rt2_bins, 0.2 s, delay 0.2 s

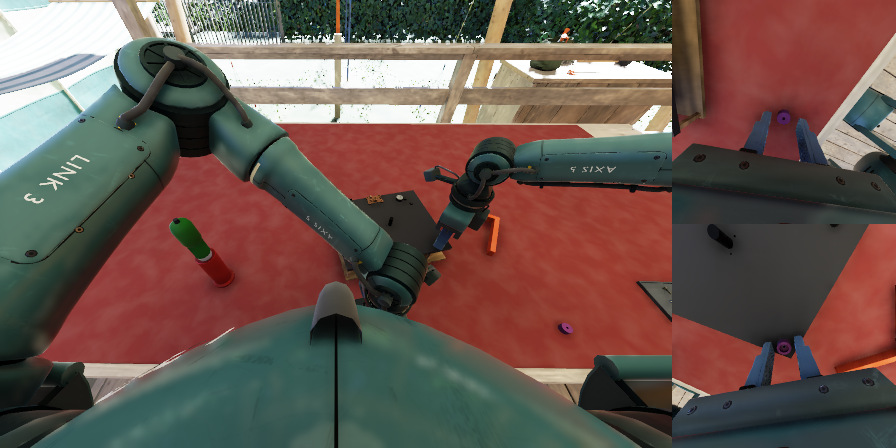R 415 -248 68, 0 0 -100, 78 -63 0, 29. L 237 -76 29, 0 -1 -100, -97 -23 0, 36. Base. Head 0 50. Camera 106 0 488, 64 0 -77, 0 -100 0

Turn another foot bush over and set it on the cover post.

0 128 128 135 128 128 128 187 128 128 128 128 128 128 172 128 128 128 128 128
